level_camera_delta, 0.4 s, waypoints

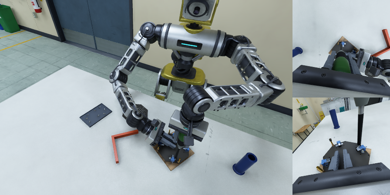R 145 619 363, 85 39 -35, -38 -1 -93, 13. L 147 489 297, -1 100 -1, -87 0 48, 36. Base. Camera 658, 3 68 73, 100 -4 0

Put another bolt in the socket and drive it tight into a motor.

R500500500500500500500 L501505500500500500490 B500500500
